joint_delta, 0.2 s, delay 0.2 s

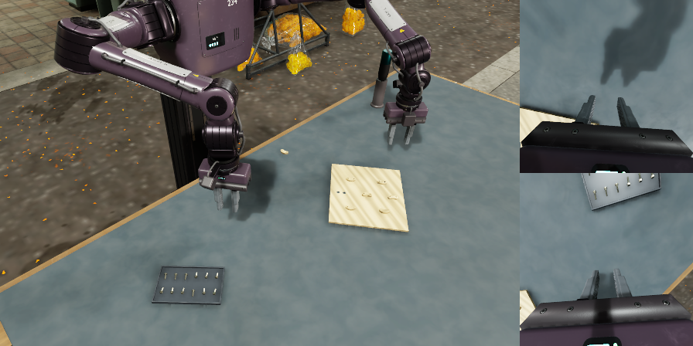R joints 112 51 -125 98 -70 11 9, 495 -295 86, 0 1 -100, -81 -58 0, 26. L joints 100 31 -123 64 -69 19 82, 601 286 55, 0 1 -100, 67 74 0, 40. Torso joints 653. Base. Camera 1074 -717 772, -57 52 -64, 68 74 -1

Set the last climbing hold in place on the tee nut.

R480426531598519469501500 L497499500498502500500500 T502 B500500500
